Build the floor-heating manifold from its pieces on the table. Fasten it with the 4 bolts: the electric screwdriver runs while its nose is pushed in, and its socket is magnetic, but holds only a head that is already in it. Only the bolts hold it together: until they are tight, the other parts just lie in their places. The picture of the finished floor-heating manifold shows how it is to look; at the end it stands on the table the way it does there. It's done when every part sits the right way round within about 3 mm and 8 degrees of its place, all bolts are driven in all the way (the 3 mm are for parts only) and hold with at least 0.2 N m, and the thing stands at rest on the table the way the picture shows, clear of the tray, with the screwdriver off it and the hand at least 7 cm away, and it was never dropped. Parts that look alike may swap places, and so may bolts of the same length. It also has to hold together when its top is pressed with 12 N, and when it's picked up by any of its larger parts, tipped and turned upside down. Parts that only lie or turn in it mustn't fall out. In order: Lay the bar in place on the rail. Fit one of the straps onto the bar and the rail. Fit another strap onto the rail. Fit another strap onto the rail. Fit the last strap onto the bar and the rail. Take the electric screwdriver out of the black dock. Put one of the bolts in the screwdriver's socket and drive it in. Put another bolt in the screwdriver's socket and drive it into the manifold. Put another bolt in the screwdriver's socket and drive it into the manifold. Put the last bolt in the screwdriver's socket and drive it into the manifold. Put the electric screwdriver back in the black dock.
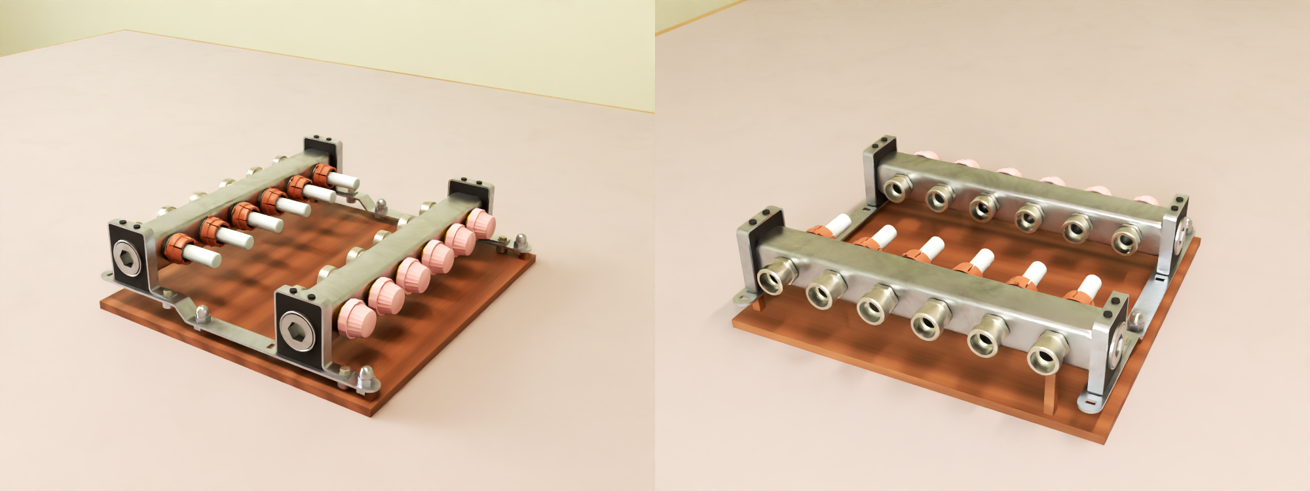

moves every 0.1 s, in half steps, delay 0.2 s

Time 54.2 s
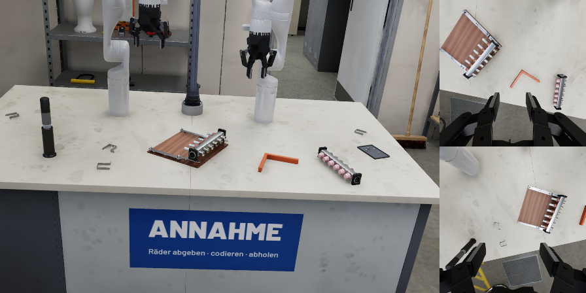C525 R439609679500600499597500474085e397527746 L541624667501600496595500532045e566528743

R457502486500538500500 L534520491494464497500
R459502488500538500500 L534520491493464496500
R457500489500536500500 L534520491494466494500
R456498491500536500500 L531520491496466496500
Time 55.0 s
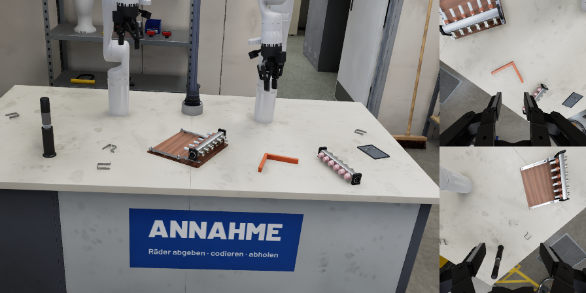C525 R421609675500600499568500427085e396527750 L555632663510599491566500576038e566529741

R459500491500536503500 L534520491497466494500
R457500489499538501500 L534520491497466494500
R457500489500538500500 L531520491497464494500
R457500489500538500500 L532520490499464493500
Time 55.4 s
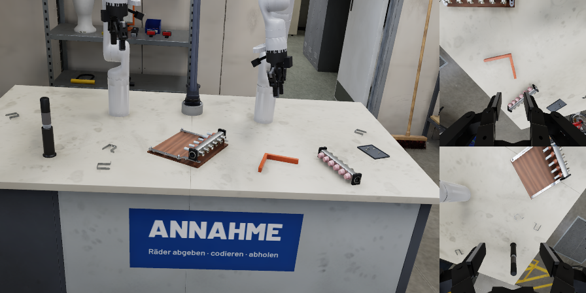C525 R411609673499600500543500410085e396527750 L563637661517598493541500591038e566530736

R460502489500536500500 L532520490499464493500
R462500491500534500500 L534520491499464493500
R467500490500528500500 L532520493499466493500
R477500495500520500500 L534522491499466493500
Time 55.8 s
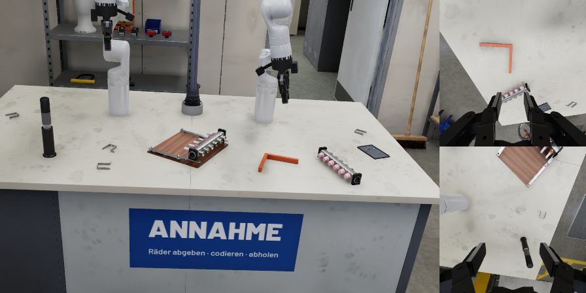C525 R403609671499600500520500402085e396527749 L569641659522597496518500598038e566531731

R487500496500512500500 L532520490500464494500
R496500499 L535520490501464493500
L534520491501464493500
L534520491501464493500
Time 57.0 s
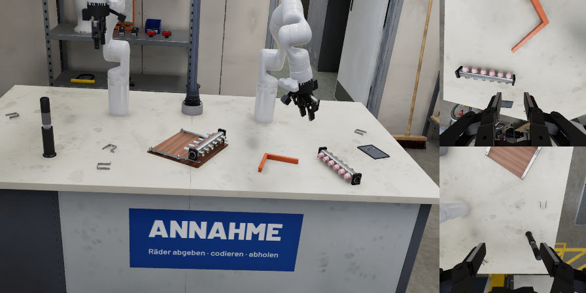C525 R398609670500600500504500400085e396527748 L590654653529593520443500582038e566542705

L531520491504466496500
L532518493504464496500
L531518491506464497500
L534520491506464497500
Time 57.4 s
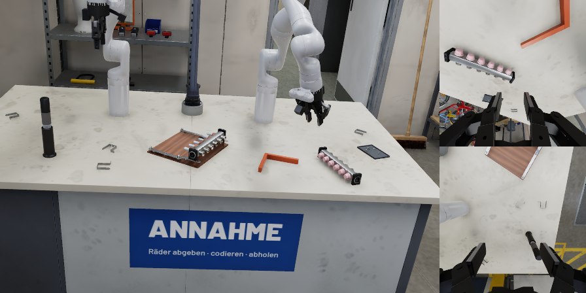C525 R398609670500600500504500400085e396527748 L596658651526592531424500565038e569549695

L534522491506464497500
L534522494506464497500
L531522491507466499500
L534522491507464499500
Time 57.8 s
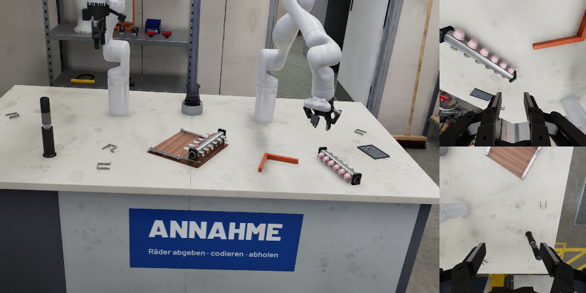C525 R398609670500600500504500400085e396527748 L604663649517589541408500539038e575560684

L532522493507464499500
L532522493506464500500
L530522490506464500500
L531522491506464500500
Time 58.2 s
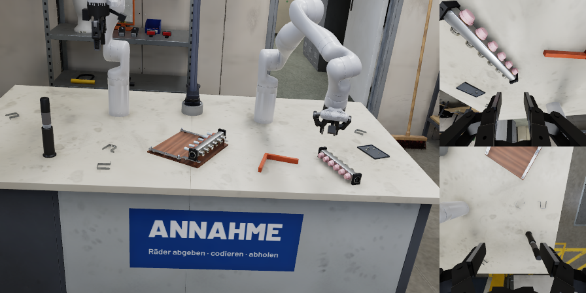C525 R398609670500600500504500400085e396527748 L610667647508587548401500517038e580568678

L531520494507464501500
L531518491507464501500
L528522491507466501500
L527524493504468501500
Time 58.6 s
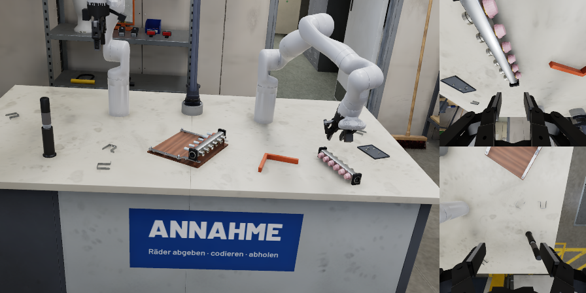C525 R398609670500600500504500400085e396527748 L617671645495585552400500491038e590580672

L523526494504472501500
L517530494504480501500
L508530497501490501500
L503524500
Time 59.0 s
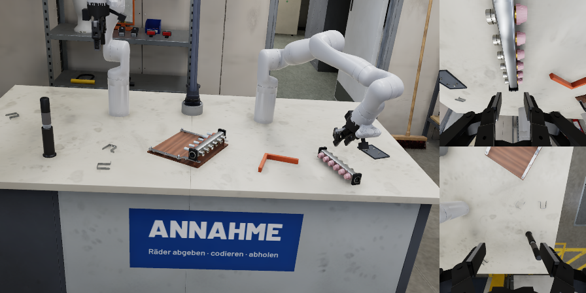C525 R398609670500600500504500400085e396527748 L622675643482583553405500468038e601594669

L500512497
L499506499
hold
hold
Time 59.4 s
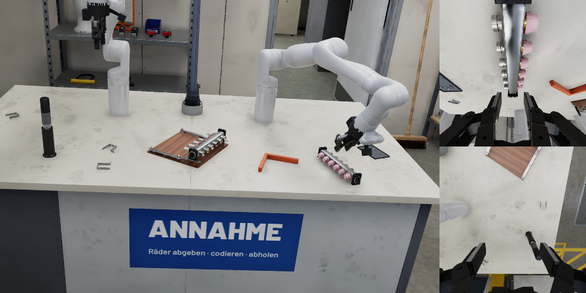C525 R398609670500600500504500400085e396527748 L623680643479582553407500464038e603599668

hold
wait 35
L500504500
L499512501
L500524503501500499500
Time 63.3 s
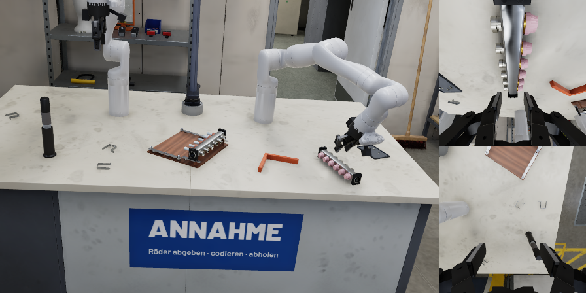C525 R398609670500600500504500400085e396527748 L623680643479582553407500464038e603599668

L500538503
L500546503
L499546501
L499536501
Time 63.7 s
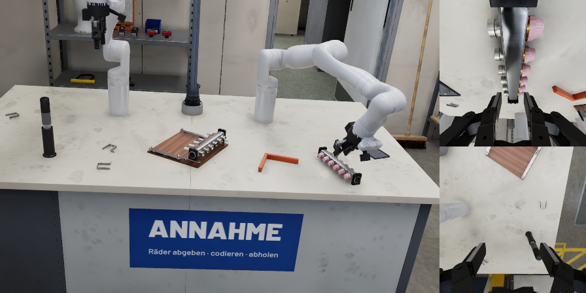C525 R398609670500600500504500400085e396527748 L623686643480582553407500464038e603600668

L500522500
L501508499
L501502499
hold
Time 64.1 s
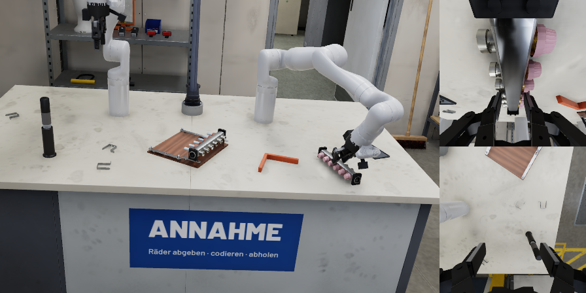C525 R398609670500600500504500400085e396527748 L623693644480582553407500464038e603604667

hold
L500498500499500499462
hold
L500498500500500500500
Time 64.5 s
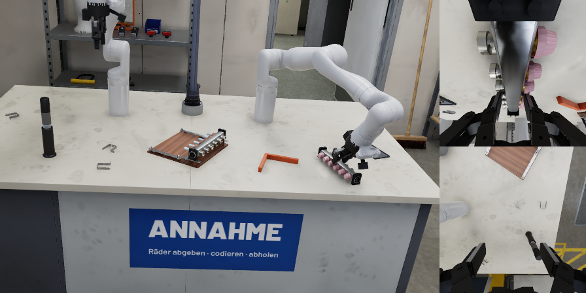C525 R398609670500600500504500400085e396527748 L623693644480582553407500464038e604604667

L500500500
hold
hold
hold
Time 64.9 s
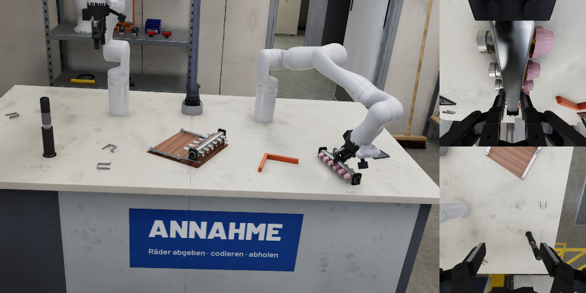C525 R398609670500600500504500400085e396527748 L623693643480583553407500464026e603603667

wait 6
L501496501
L501488501
L500470500
L499452496
L487442496499502499500
L470448505500504500500
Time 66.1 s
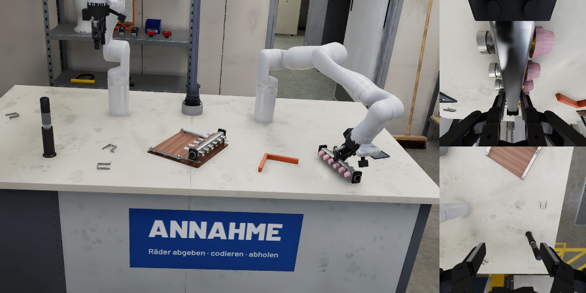C525 R398609670500600500504500400085e396527748 L623690644480582553407501464026e603602667

L444454509501510501500
L425456514501512501500
L408464517500514500500
L404466521500516500500
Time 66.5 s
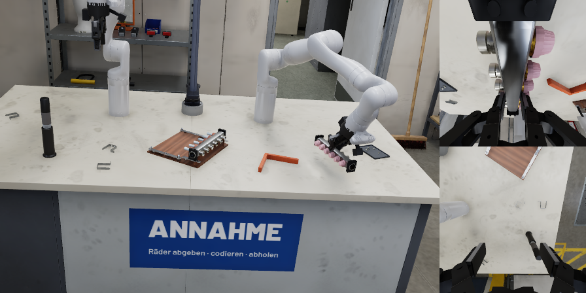C525 R398609670500600500504500400085e396527748 L615680645482582554405500468026e598592669

L401470521501516501500
L405472519501516501500
L404474518501516501500
L403478517500516500500
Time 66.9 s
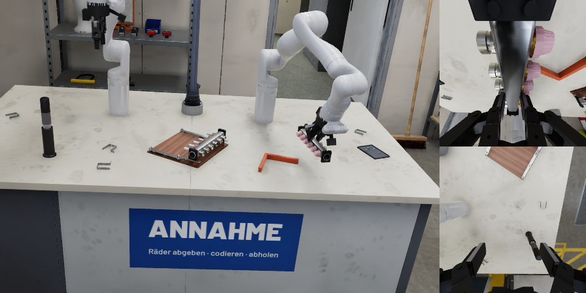C525 R398609670500600500504500400085e396527748 L595674649488583555402500479026e583577672

L401482515500516500500
L405482517503514500500
L405484517501514501500
L401484518501516501500
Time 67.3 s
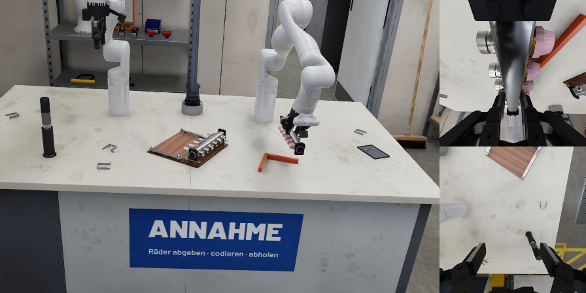C525 R398609670500600500504500400085e396527748 L572670654496583556400501491026e566567677

L400486520500516500500
L401488518500516500500
L403490520501516501500
L403492520501516501500
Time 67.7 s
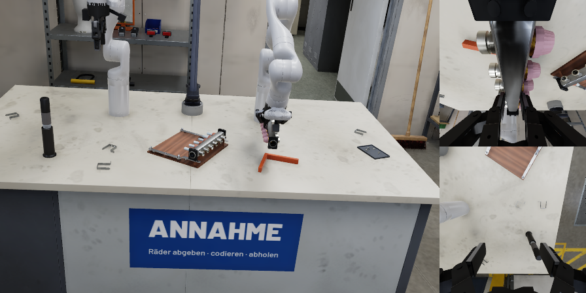C525 R398609670500600500504500400085e396527748 L554668658501583556400501501026e557563680

L405494519500514500500e439498513
L404494518500514500500
L404494518501516501500
L403496520501516501500
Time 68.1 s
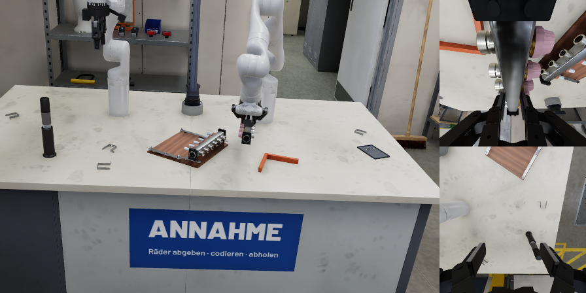C525 R398609670500600500504500400085e396527748 L531667663508582556401500514026e542562684

L400498520500516500500
L397498520500516500500
L400500520501516501500
L405504517501514501500
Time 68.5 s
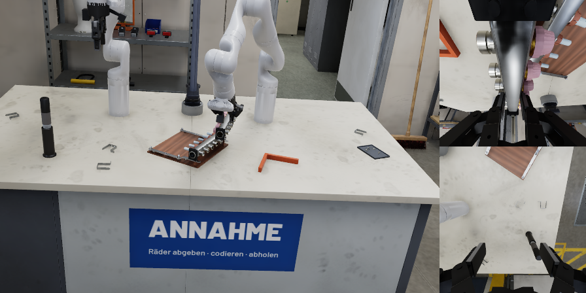C525 R398609670500600500504500400085e396527748 L513667666514582555403500524026e533564685

L407504518499514501500
L404506521500516500500
L403508522500516500500
L403514520501516501500
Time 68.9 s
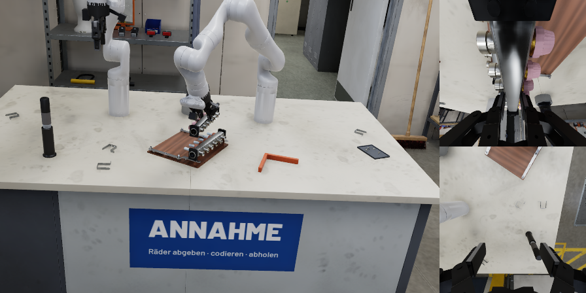C525 R398609670500600500504500400085e396527748 L493668671520582553406500535026e520569686

L410522518500514503500
L424530515500512500500
L451538510500508500500
L473544505
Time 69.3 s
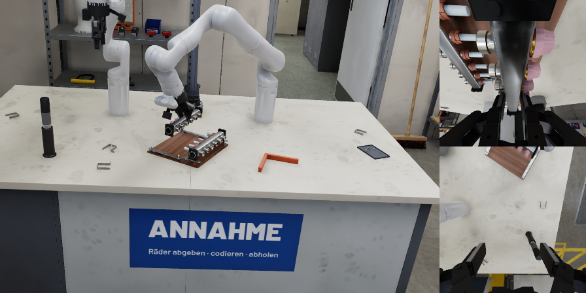C525 R398609670500600500504500400085e396527748 L473672675525582551411500545026e506579688

L492544500
L497542500
L499532499
L499520499
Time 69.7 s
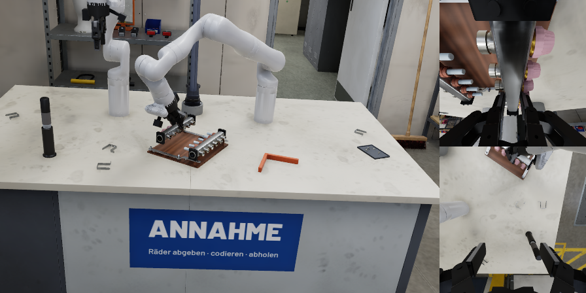C525 R398609670500600500504500400085e396527748 L468681676527582550412500547026e500588687

L499508499
hold
hold
L501496499
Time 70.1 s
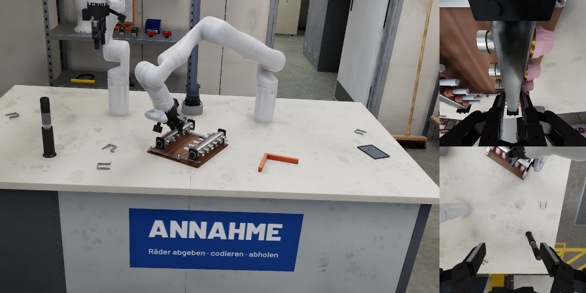C525 R398609670500600500504500400085e396527748 L468685676526582550412500547026e499590686

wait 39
L500498500
L499502501
L501506501
L503510503499500499500
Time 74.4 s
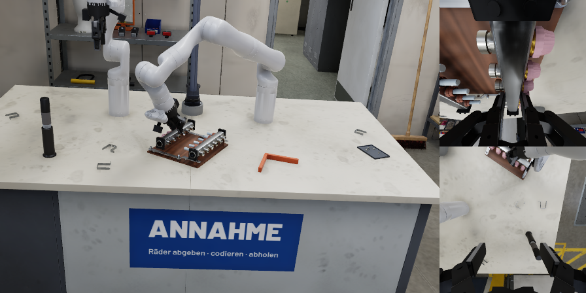C525 R398609670500600500504500400085e396527748 L468685676526582550412500547026e499590686

L501510501
L499506501
L500504500
L500504500
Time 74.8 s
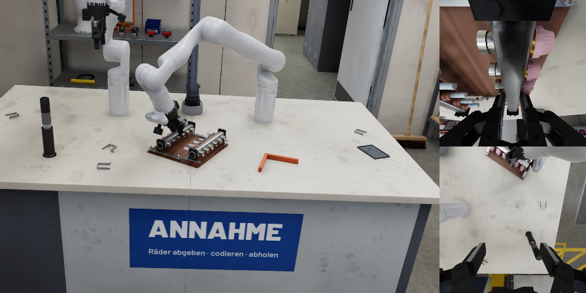C525 R398609670500600500504500400085e396527748 L468688677527583549412500547026e499590687

L500502500
L500500500
hold
L501498499
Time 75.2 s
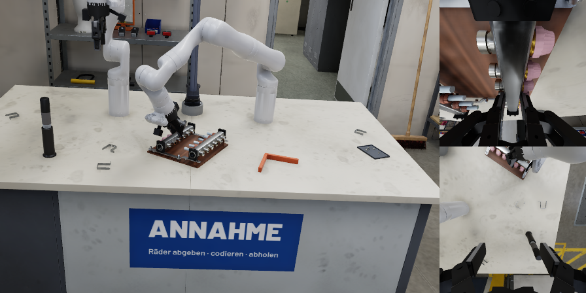C525 R398609670500600500504500400085e396527748 L468689677527583549412501547026e498591687

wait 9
L500502500500500500515
L500502500500500500511
hold
hold
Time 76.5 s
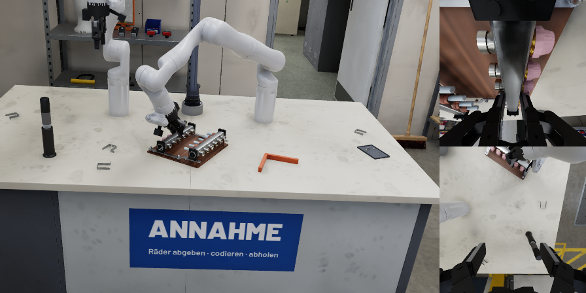C525 R398609670500600500504500400085e396527748 L469689677527583550412500547026e499591686

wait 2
L500500500
L500494500
L500484500
L500468500
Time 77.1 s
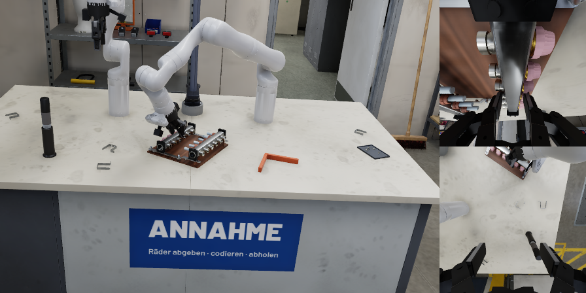C525 R398609670500600500504500400085e396527748 L469689677527583550412500547037e499591686

L499456501
L499452501
L501454501
L500466500
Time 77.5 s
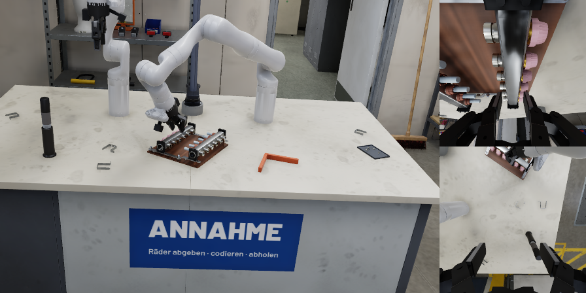C525 R398609670500600500504500400085e396527748 L469684677527583549412500547037e500588687

L500478500
L500492500
hold
hold
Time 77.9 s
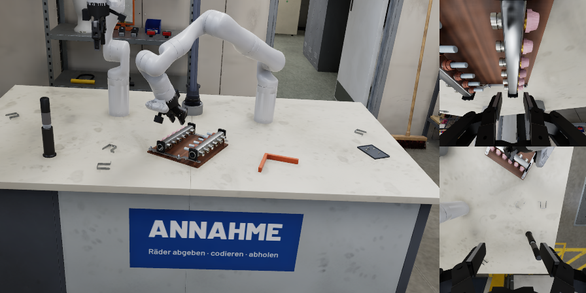C525 R398609670500600500504500400085e396527748 L469676677527583550412500547037e501585689

hold
hold
hold
hold
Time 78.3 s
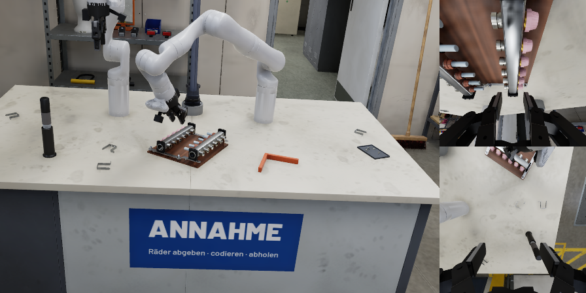C525 R398609670500600500504500400085e396527748 L469676677527583550412500547037e501585689

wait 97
R500504500 L501498499500502500500
R500514497500496500500 L503494497497504500500
R503530494500488500463 L506484491493508504511
R506554491500478500500 L510472484487514507500
R508572491500470500500 L514462477483520512500
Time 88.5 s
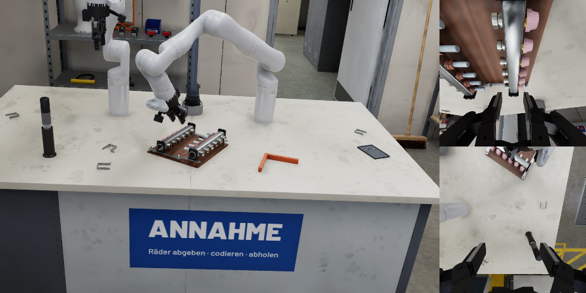C525 R398610670500600500505500400085e396527748 L469675676527583549412501548037e501584689

R510584487500464500500 L515456476482524513500
R510588487499464501500 L518452473480524514500
R508592489499464501500 L519452471480524514500
R508590489499464499500 L519452471482526516500
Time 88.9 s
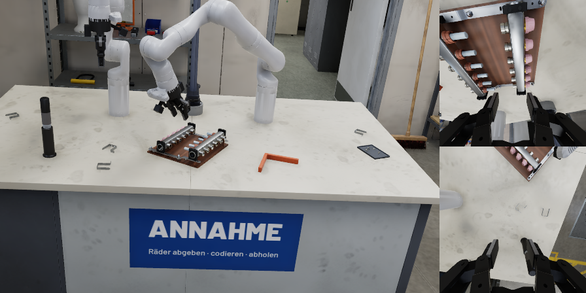C525 R400624668500600501525501403048e396527743 L472668672526589536419500559048e505573694

R508588486499464499500 L517454472482526516500
R508586486499464499500 L517454472483524517500
R508586486497462500500 L518454473485524519500
R506588489497464500500 L519452471485524519500
